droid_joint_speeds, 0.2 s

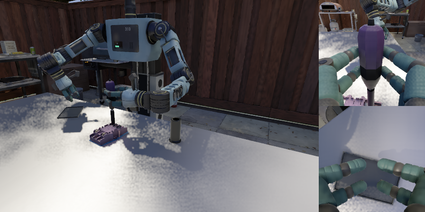R joints 51 34 -62 92 84 -96 -3, 408 -95 68, -35 25 -90, 58 82 1, 14, tips 19 -15 109, 19 15 109, -19 15 109, -19 -15 109. L joints 18 34 -4 73 120 -96 0, 469 215 159, 0 -100 -5, -100 0 -1, 27, tips 19 20 130, 19 -23 131, -19 -22 130, -19 20 130. Torso joints 670. Base. Camera 998 734 375, -82 -47 -34, -50 87 1

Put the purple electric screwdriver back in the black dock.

[0.00, 0.00, 0.00, 0.00, 0.00, 0.00, 0.00, 0.88, 0.000, 0.000, 0.000, 0.000, 0.000, 0.000, 0.000, 0.000, 0.000, 0.000, 0.000, 0.000, 0.00, 0.00, 0.00, 0.00, 0.00, 0.00, 0.00, 0.89, 0.000, 0.000, 0.000, 0.000, 0.000, 0.000, 0.000, 0.000, 0.000, 0.000, 0.000, 0.000, 0.000, 0.000, 0.000, 0.00]
